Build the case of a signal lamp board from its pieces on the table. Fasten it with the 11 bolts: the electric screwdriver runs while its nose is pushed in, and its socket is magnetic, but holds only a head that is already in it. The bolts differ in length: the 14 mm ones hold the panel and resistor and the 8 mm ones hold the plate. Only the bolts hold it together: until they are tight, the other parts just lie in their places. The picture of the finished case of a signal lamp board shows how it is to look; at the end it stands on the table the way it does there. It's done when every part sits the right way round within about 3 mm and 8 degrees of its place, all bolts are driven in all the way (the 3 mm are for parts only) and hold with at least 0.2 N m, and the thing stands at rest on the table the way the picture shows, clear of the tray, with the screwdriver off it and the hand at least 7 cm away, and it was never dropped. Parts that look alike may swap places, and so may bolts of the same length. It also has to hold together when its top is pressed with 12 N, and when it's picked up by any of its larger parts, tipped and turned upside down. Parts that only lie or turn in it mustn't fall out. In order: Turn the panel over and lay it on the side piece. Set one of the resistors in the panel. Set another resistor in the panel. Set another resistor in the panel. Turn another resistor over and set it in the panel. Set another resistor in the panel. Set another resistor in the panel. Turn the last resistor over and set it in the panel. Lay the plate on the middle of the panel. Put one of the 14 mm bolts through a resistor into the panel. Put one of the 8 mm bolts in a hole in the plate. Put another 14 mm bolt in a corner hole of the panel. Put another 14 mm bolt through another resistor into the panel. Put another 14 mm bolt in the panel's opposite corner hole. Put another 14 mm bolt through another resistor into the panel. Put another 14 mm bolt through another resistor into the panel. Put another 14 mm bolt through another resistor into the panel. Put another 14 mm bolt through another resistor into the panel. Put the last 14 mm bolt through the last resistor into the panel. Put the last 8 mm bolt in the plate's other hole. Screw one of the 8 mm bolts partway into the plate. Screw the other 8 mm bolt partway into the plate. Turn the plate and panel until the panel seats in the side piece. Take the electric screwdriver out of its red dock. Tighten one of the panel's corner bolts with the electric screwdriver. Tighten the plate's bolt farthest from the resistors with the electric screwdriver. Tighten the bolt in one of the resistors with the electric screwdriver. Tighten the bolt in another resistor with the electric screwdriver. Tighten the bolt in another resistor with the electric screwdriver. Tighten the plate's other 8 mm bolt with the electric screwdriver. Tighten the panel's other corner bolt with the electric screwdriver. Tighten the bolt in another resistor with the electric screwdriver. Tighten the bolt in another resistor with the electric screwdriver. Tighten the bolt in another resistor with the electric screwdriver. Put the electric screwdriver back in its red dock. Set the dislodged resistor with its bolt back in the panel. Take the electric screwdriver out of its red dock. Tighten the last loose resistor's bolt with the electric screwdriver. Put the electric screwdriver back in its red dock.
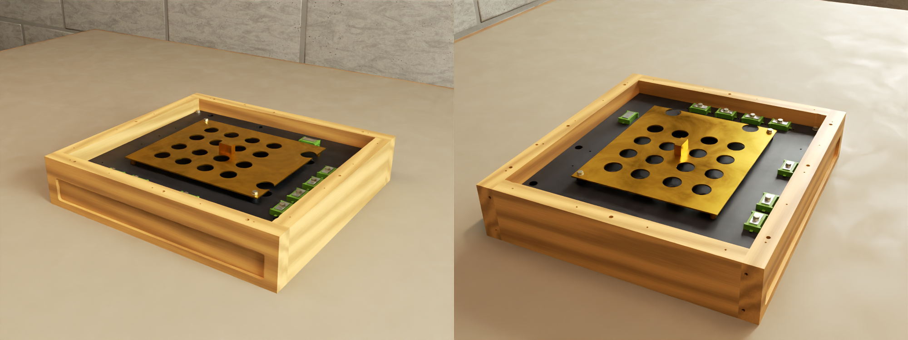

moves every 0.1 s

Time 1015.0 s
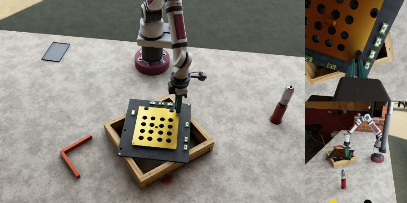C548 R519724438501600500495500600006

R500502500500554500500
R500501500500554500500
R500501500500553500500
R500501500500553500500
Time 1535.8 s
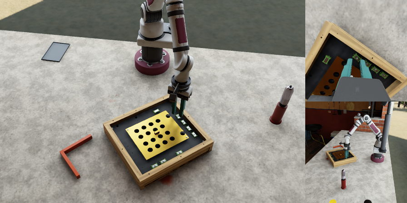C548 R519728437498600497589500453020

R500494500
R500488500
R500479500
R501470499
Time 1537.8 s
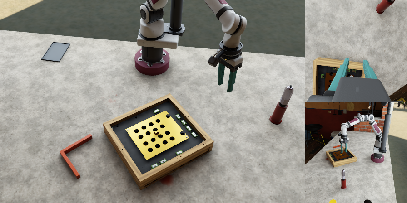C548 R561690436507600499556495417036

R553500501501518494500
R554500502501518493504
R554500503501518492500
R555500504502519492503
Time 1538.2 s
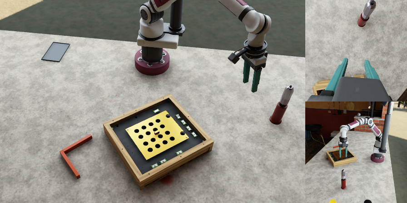C548 R583690437514599498532494405043

R556501505502519491500
R557501506503519491504
R557500506503518490500
R554500507503518489500
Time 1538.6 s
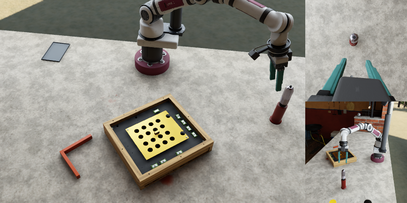C548 R607690440524597497504496400050

R549502506503517489500
R541505504503514490500
R526509502502508493500
R511510500501503496505
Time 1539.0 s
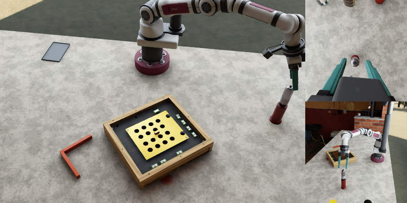C548 R623692443534594496484501401050

R503507499
hold
R501500499499500500497
hold
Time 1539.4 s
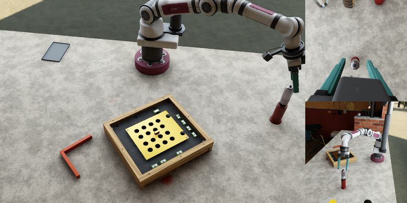C548 R624694443535593496484502401055

R500500500500500500500
hold
hold
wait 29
R500501500
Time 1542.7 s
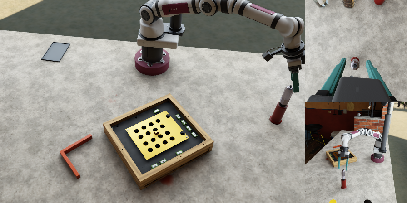C548 R624694443535593495484501401052

R500505500
R500509500500501500500
R500513500500503500500
R500517501500503499500
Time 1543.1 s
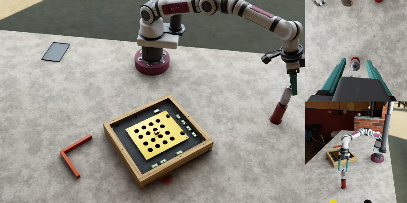C548 R624698443535593495482502402052

R499520501
R499522500500501500500
R500523500
R500523500
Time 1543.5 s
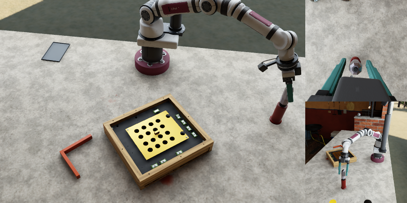C548 R624708443535593494480502402052

R500521500
R500517500
R500512500
R500507500
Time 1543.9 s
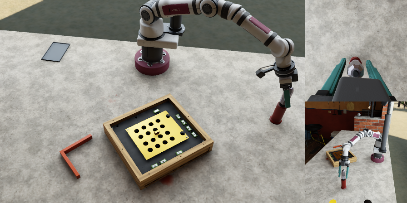C548 R624715443535593494480502402052

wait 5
R500500500500500500460
R500500500500500500460
R500500500500500500460
hold
hold
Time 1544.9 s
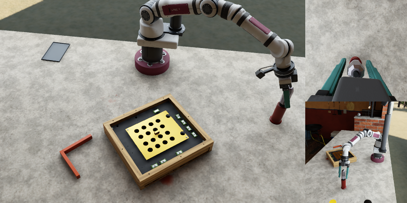C548 R624715443535593494480502402052

hold
R500500500500500500460
R500500500500500500471
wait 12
R500498500
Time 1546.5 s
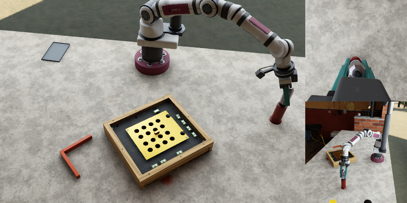C548 R624715443535593494480502402029

R500492500
R499484500
R499476500
R500470500
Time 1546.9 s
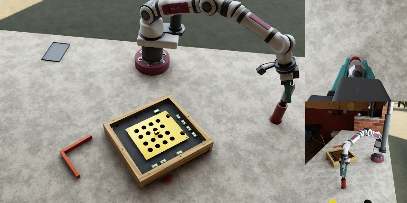C548 R623709443535593494480502402029

R500465500
R499461499
R497461499500501500500
R486470497500503500500
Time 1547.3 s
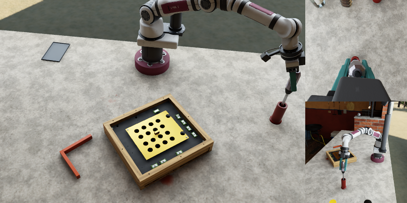C548 R623694443535593494479502402029

R467485493500506500500
R452497492500509500500
R446501493500511501500
R444501493501511502500
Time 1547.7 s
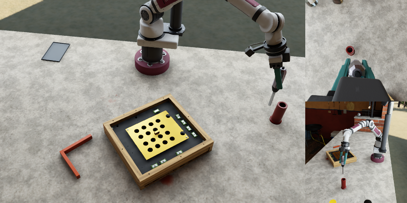C548 R605690440535593489467501406029

R445500494501511502500
R446500495500511502500
R446501496500510502500
R446501497501510501500
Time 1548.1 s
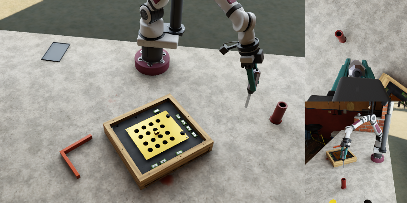C548 R582690437532593484453501412029

R446501497501511501500
R446501497501511502500
R446501498501511502500
R447502499500511501500
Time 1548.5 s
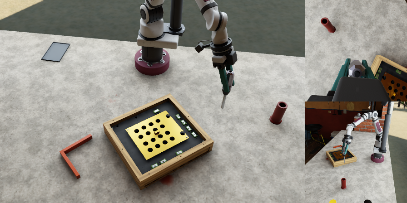C548 R560691436529593480440502420029

R448502500500511501500
R448502500501511502500
R449502500501511502500
R452502500500510501500
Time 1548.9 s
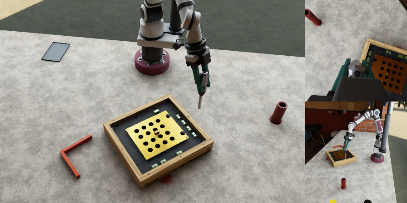C548 R538692435525594476428502431029

R457501501500509501500
R464501501501508502500
R476501501501506501500
R487501501500503501500
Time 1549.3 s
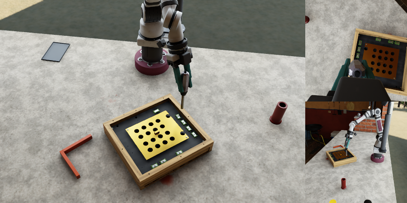C548 R523692436522594473420502439029

hold
hold
hold
hold
R499499500
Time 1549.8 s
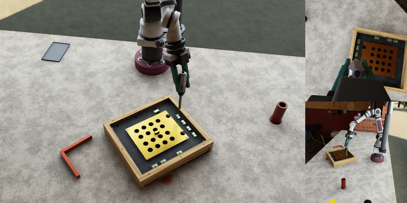C548 R522692436521594473420501440029

hold
hold
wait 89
R500502499
R498506496
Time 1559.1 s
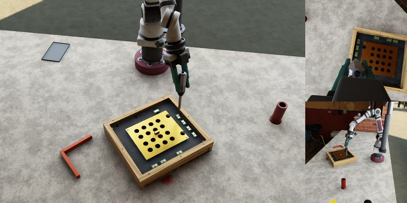C548 R522693435521594473420501440029

R496509494
R495512493
R495513493
R495513493
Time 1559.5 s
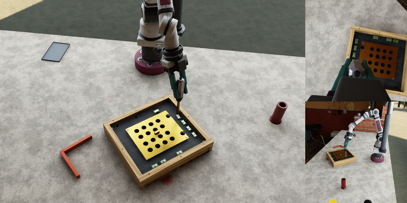C548 R520697433521594473420501440029

R496511494
R497508497
R499506499
R501506501
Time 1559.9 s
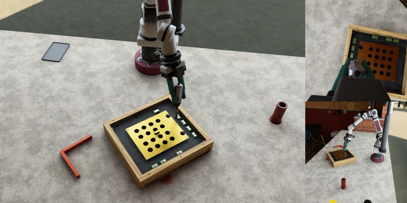C548 R519702431521594473420501440029

R501506501
R500506500
R500505500
R501503501
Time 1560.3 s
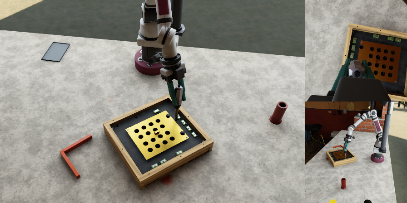C548 R519705431521594473420501440029

R501501501
hold
hold
R501499500
hold
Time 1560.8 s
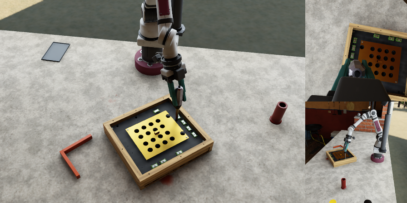C548 R519705431521594473420501440029

R501499501
hold
R501499501
hold
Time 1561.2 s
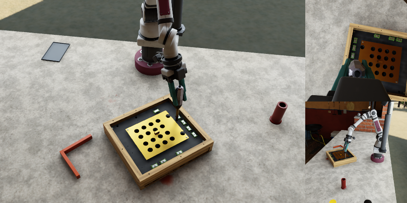C548 R520705431521594473420501440029

hold
hold
hold
hold
R499499499
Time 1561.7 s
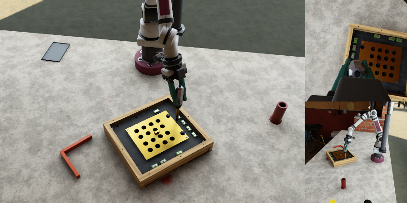C548 R520705431521594473420501440029

R499497499
R499493499
R499490500
R499488500
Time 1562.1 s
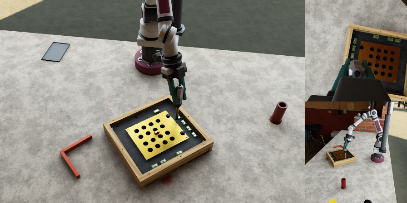C548 R519703431521594473420501440029

R501488501
R505488503
R507490506
R507492506
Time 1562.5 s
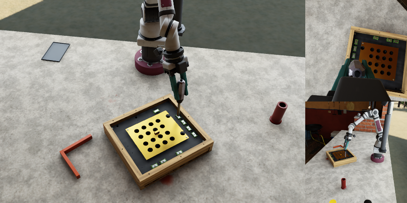C548 R521698432521594473420500440029

R506494505
hold
hold
hold
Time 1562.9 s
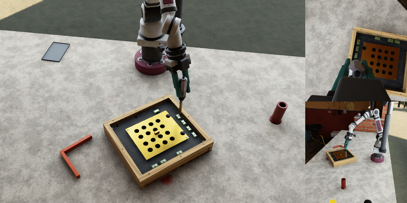C548 R522697434521594473420501440029

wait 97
R500501501
R498505503
R497509505
R498509504
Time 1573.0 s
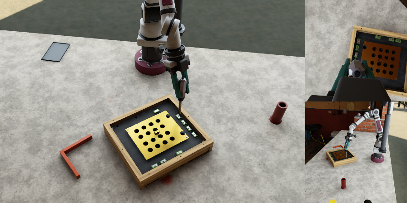C548 R522699435521594473420501440029

R498507502
R499505501
R500504501
R500503501
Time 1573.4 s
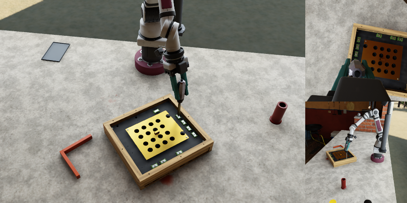C548 R521702435521594473420501440029

R500502500
R500503500
R500504500
R500504500
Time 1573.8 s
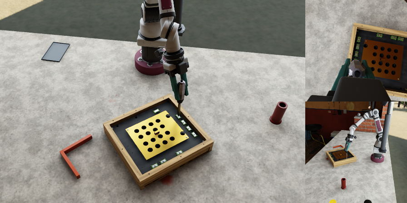C548 R521703436521594473420501440029

R500504500
hold
hold
hold
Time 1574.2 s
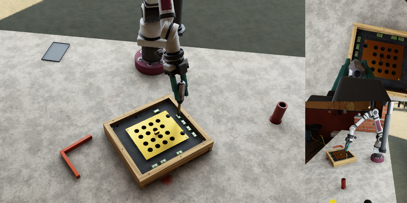C548 R521703436521594473420501440029

hold
R500500500
R500499499
hold
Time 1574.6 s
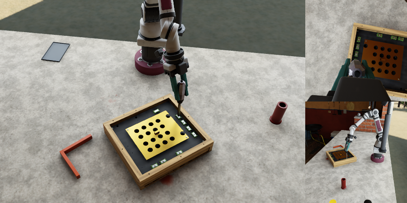C548 R521703435521594473420501440029

R500500500
hold
hold
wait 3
R500502500
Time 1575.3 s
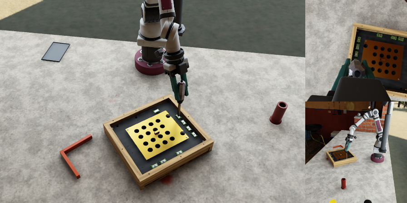C548 R521703435521594473420501440029

R500503500
R500504500
R500504500
hold
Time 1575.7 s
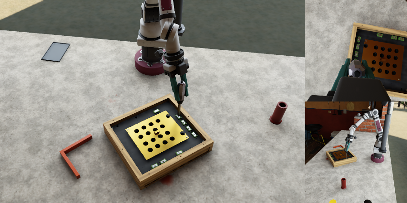C548 R521703435521594473420501440029

hold
hold
R500503500
hold
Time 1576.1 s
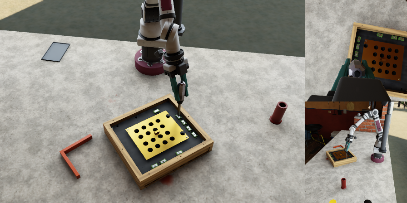C548 R521704435521594473420501440029

hold
R500503500
hold
hold
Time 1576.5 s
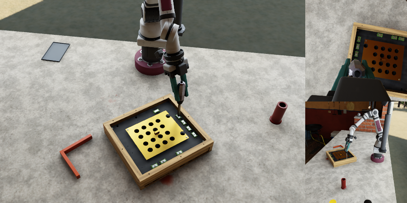C548 R521704435521594473420501440029

R500503500
hold
R500503500
hold
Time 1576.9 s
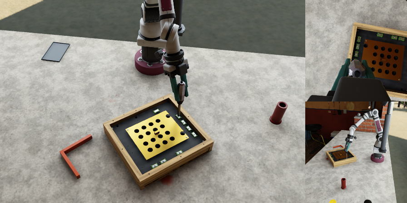C548 R521704435521594473420501440029

R500504500
hold
R501503500
hold
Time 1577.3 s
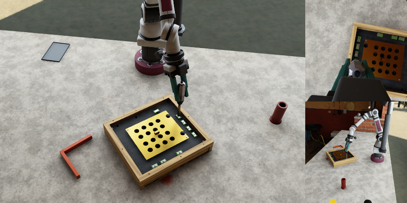C548 R522704435521594473420501440029

hold
R500503500
hold
hold
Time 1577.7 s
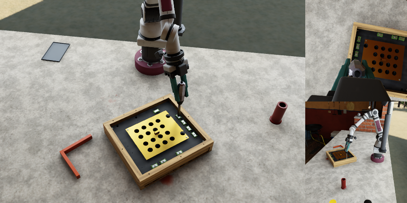C548 R521704435521594473420501440029

R500504500
hold
hold
hold
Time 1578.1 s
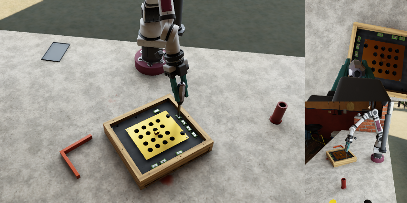C548 R521704435521594473420501440029

hold
hold
hold
hold
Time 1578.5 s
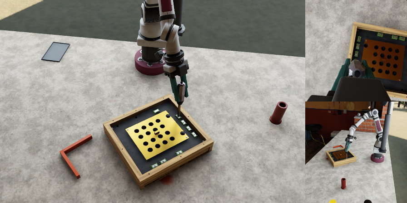C548 R521705435521594473420501440029

R500503500
hold
hold
R500503500
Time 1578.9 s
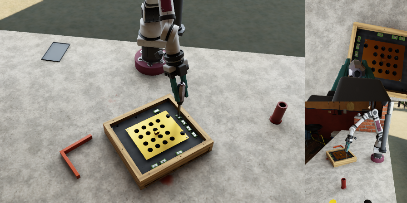C548 R521705435521594473420501440029

hold
R500504500
hold
hold
